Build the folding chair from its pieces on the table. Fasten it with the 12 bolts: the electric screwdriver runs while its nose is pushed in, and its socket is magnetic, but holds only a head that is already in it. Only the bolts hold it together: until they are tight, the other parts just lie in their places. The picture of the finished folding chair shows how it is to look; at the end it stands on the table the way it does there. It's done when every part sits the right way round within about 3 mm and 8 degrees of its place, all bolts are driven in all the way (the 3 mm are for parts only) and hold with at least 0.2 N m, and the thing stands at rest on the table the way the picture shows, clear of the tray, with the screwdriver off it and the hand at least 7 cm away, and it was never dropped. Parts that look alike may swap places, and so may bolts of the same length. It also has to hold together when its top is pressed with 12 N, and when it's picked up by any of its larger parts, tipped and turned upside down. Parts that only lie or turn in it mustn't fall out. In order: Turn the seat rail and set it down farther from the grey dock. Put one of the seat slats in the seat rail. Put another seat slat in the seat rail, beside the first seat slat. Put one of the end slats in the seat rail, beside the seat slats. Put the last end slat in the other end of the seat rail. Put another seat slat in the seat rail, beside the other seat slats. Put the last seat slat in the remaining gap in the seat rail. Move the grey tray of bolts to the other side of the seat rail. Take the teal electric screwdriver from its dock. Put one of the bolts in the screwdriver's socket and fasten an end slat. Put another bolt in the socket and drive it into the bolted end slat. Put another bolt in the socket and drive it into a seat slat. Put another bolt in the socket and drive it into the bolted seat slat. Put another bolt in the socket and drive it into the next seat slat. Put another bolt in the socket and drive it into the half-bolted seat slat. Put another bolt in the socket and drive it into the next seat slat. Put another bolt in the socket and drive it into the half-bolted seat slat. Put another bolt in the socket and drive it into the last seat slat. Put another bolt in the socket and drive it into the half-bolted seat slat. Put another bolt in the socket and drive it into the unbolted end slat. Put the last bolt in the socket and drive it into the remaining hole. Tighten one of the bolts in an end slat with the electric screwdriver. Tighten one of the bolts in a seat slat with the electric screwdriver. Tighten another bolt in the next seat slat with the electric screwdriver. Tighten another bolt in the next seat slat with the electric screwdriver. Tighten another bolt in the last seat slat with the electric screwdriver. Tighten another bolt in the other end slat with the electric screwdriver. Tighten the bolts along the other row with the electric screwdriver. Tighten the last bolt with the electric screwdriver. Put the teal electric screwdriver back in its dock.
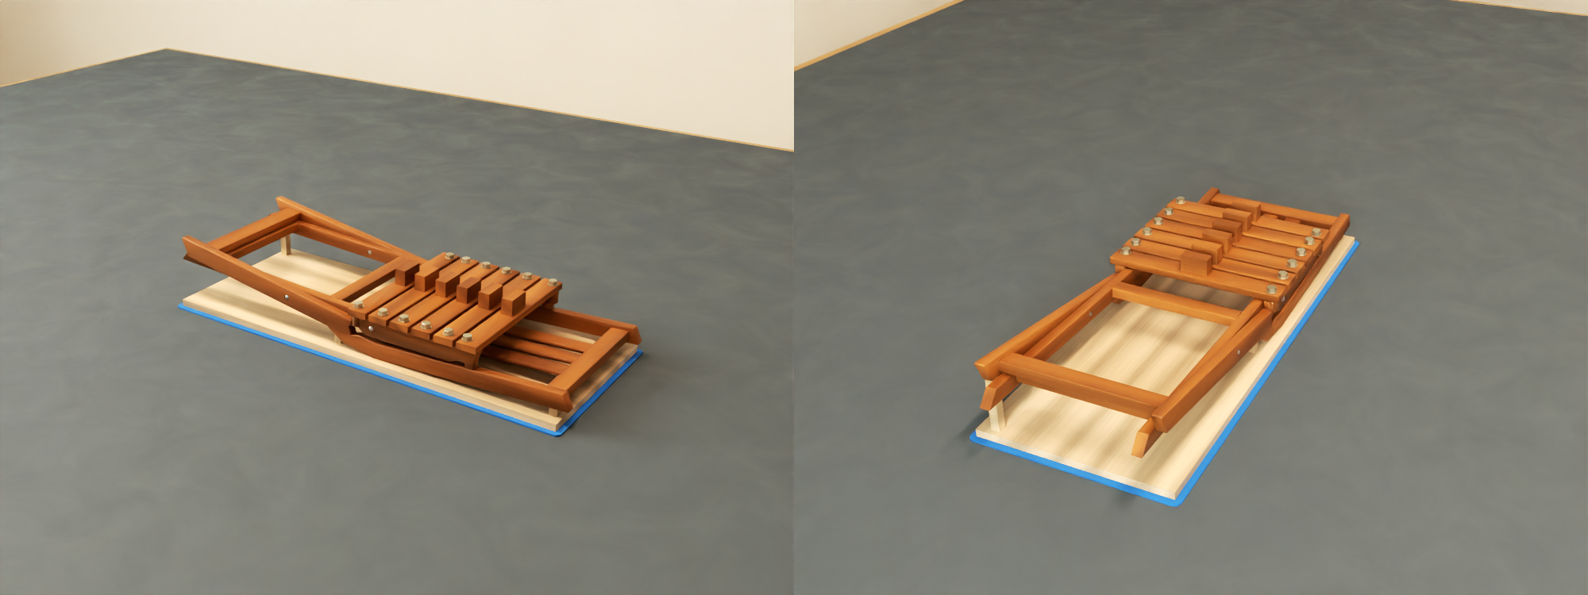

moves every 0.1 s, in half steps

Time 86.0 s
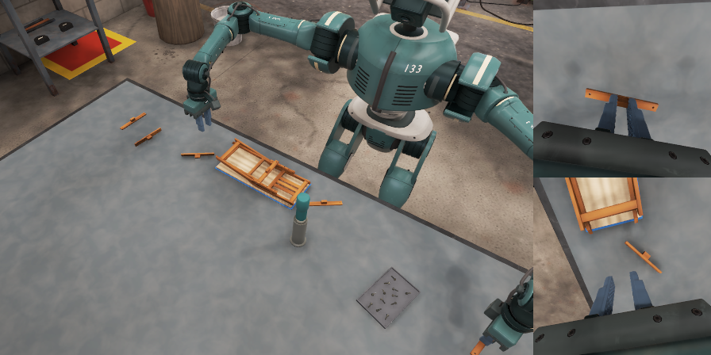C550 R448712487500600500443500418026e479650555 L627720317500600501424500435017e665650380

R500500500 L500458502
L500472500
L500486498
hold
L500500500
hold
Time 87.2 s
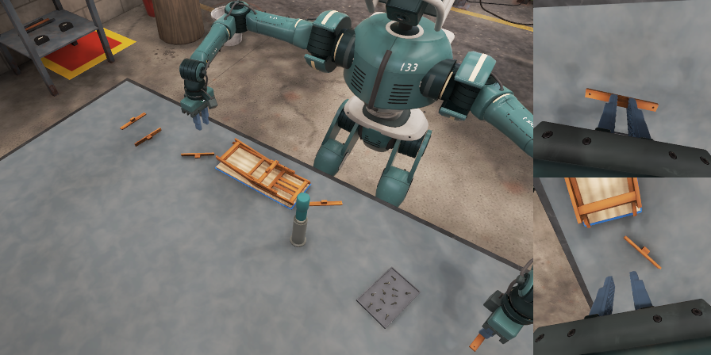C550 R445712489500600500443500418026e476650557 L624715320500600501424500435017e662648382

B500474500
B500470500
B500467500
B500465500
B500463499
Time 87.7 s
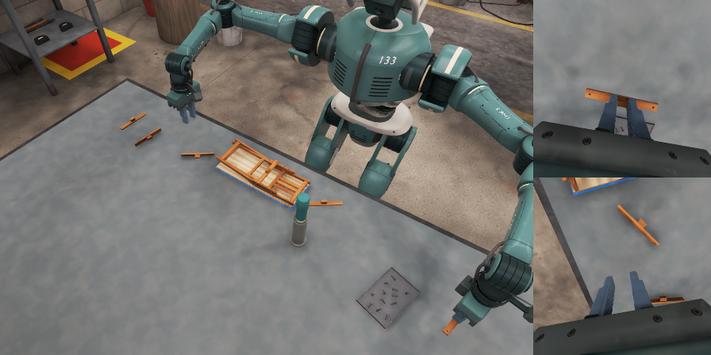C550 R432712498500600500443500418026e463650566 L611715329500600501424500435017e649648391

B500462499
B500461500
B500462500
B500464500
B500466500
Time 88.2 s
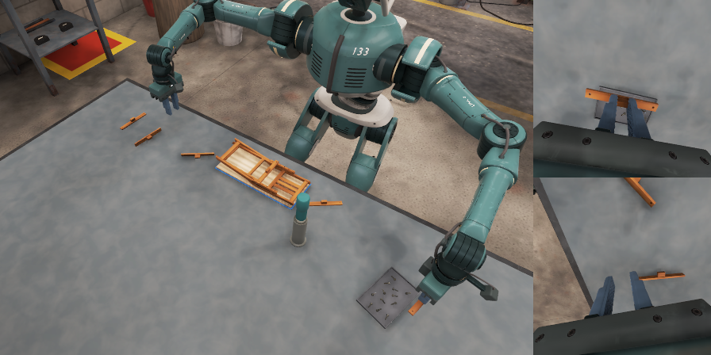C550 R416712510500600500443500418026e447650578 L594715340500600501424500435017e633648402

B501469500
B501473500
B500477500
B500481500
B500486500
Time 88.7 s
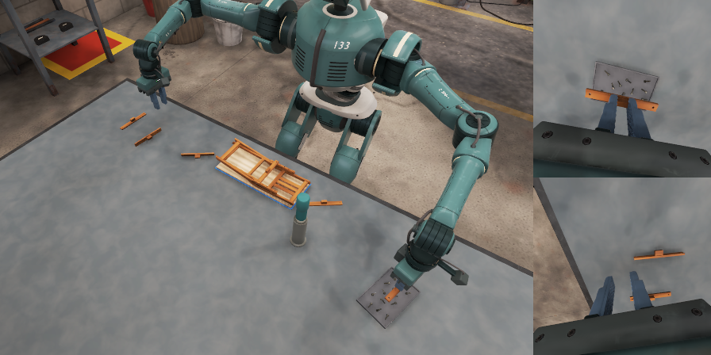C550 R404712517500600500443500418026e435650585 L583714347500600501424500435017e621648410

B500491500
hold
hold
hold
hold
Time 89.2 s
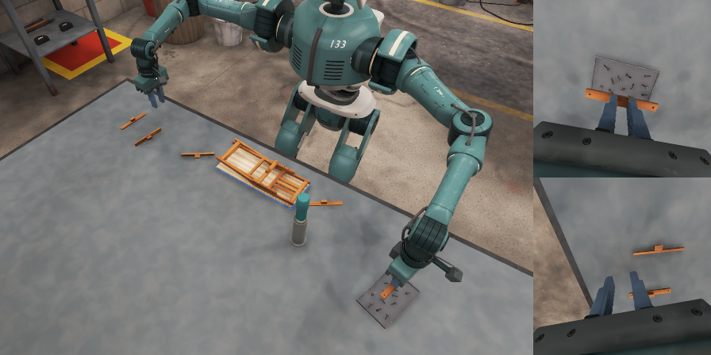C550 R403712519500600500443500418026e434650586 L581715348500600501424500435017e620648411

hold
hold
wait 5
R500500500500502500490 L500498500
R498502498502512502500 L500486500
R499506494502524502500 L500472500
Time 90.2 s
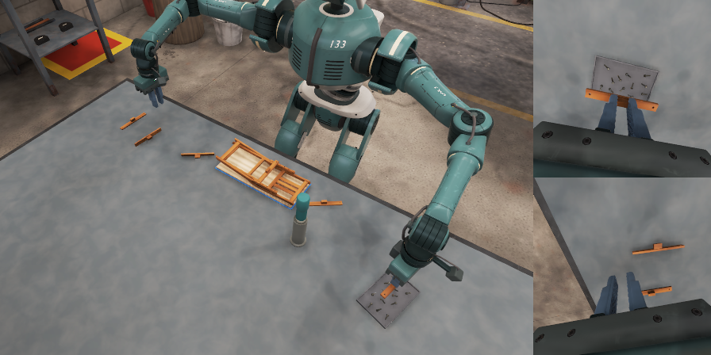C550 R402712518499600501439500421016e433649586 L581713348500600501424500435017e620647411

R498508487503542505500 L500452500
R497508483505558507500 L500432500
R494508479504576511500 L500412500
R494510477504586515500 L500400502
R494508475501592516500 L498394502
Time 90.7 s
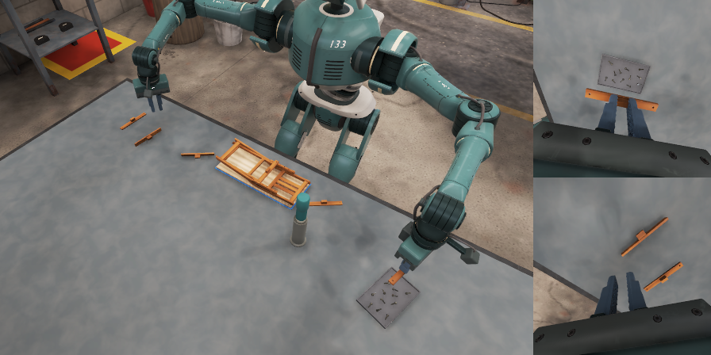C550 R401715513493599507404495471016e431648580 L581692349500600501424500435017e621641412

R495506473501592518500 L497400506
R495510473499592520500e486486461 L489412514
R496520475497590520500 L479430529500498500500
R496532479497582520500 L464450544500496500500
R495542485497570518500 L455470559502494500500
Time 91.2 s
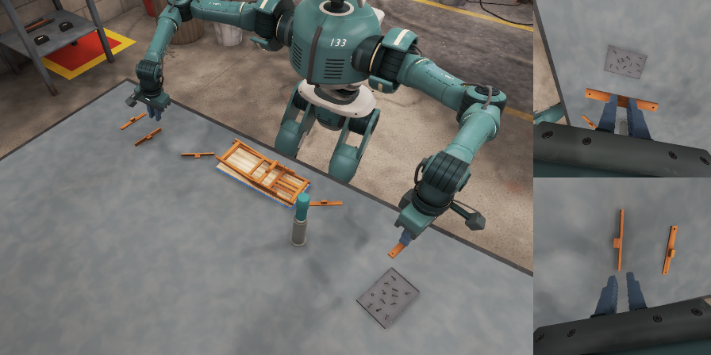C550 R400720507484598515414479546016e427646570 L575673356500600500425500434017e621633413

R492546488496552513500 L445486572502494500500
R493544495496536510500e496502477 L439498581502494500500
R494534499497518506500 L437500584500494500500e505492507
R496520499 L434500586500494500500
R498510502 L434498586502494500500
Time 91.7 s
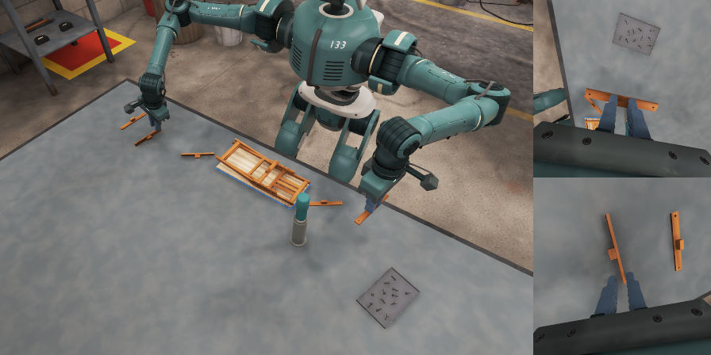C550 R398729506481597517428475564016e426648565 L559672377500600500429500430017e623631415

R500502500500500500500 L435500584502494500500
R500500500 L435502584502494500500
L435500584500494500500
L435500584500494500500e466480496
L437500584502494502500
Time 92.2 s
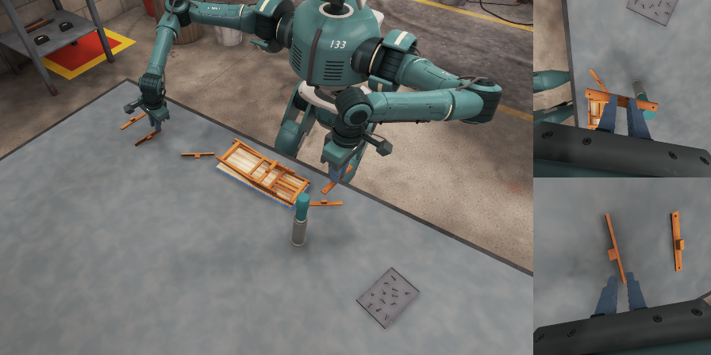C550 R398729506481597517428475564016e426648565 L542672399501600500433501426017e616628414

L437500584502492500500
L435500584502492500500
L435500582500494500500
L435500584500494502500e439474502
L437500584500494502500
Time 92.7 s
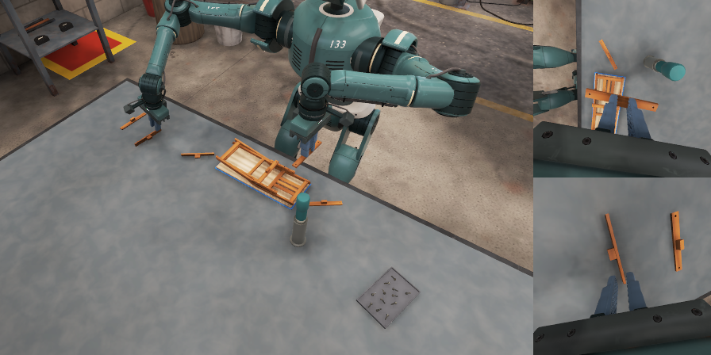C550 R398729506481597517428475564016e426648565 L525672421500600500438500422017e602622413

L437502584502494500500
L437502584502494500500
L437502582500494500500e424478519
L442508575500494500500
L450520566
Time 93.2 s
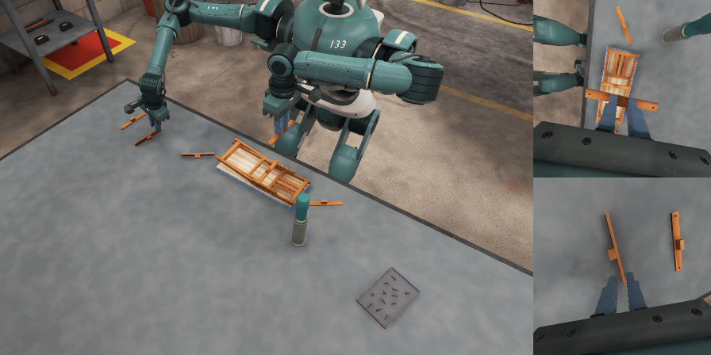C550 R398729506481597517428475564016e426648565 L509674442501600500442501418017e582617417

L465540551502496502500
L476562534
L489582518
L495598505500500500500e479536492
L498602500
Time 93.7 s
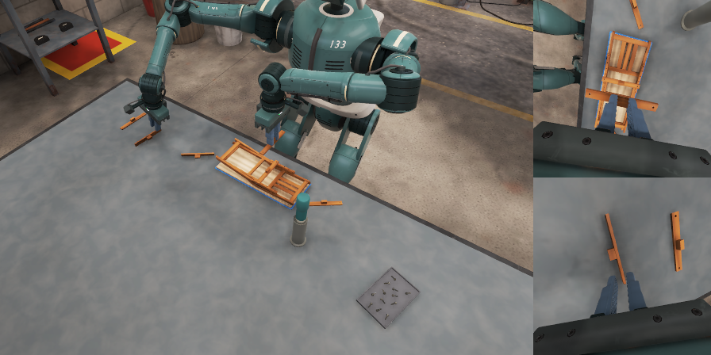C550 R398729506481597517428475564016e426648565 L505693448501600500444501417017e572623417

L500604500
L500600500
L500590500
L500574500
L500558500
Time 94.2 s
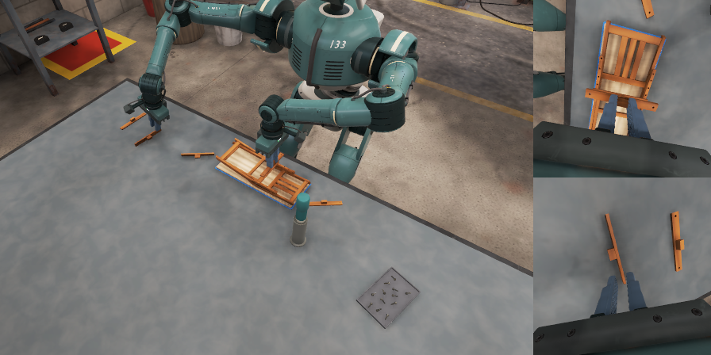C550 R398729506481597517428475564016e426648565 L505717448501600500444501417017e568635415

L500536498
L500522500
hold
L500502500
hold
L500500500
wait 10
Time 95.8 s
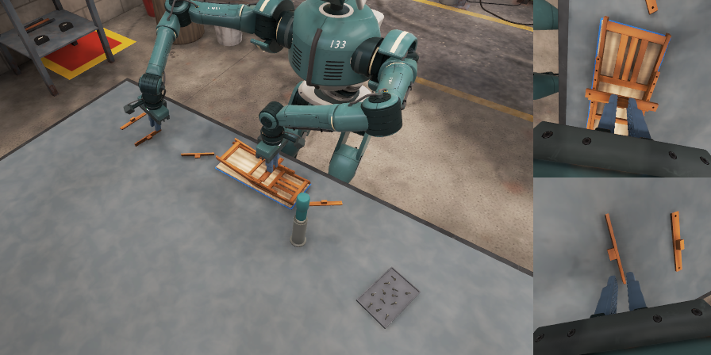C550 R398729506481597517428475564016e426648565 L505721448501600500444500417017e567638415

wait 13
L500504500
L500510502
L500516502
L500518502
L498518502
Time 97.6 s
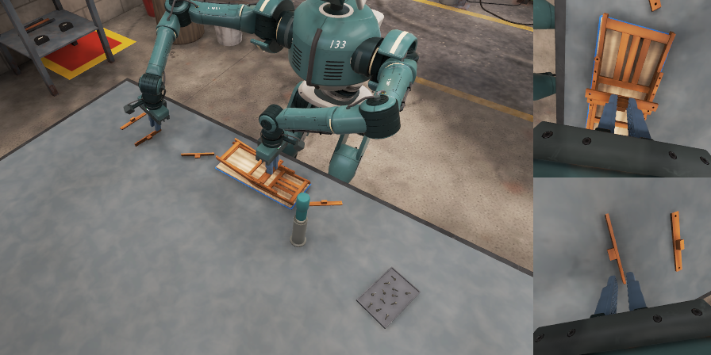C550 R398729506481597517428475564016e426648565 L505724448501600500444501417017e566640415

L498516502
L500514500
L502510500
L500506500
hold
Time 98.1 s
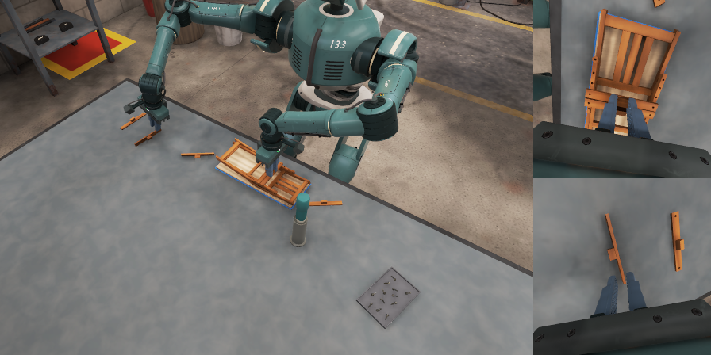C550 R398729506481597517428475564016e426648565 L505727448501600500444500417017e565642415

hold
L500500500
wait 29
L500500500500500500515
L500500500500500500509
hold
hold
R500502500
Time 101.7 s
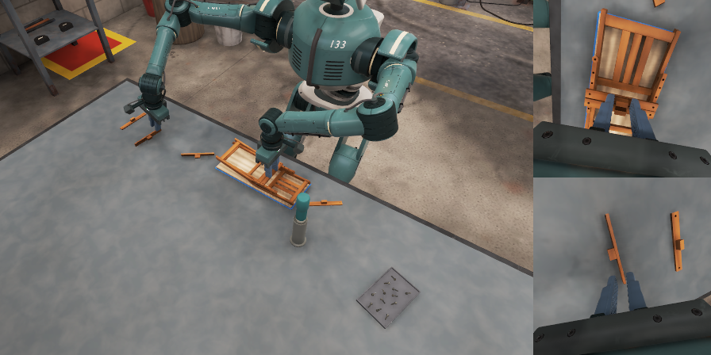C550 R398729506481597517428475564016e426648565 L505727448501600500444500417026e565642415

R500504502 L500494500e498490502
R500508502 L500486500
R499514504 L502474498
R499522506 L507466495
R497522506 L516456491
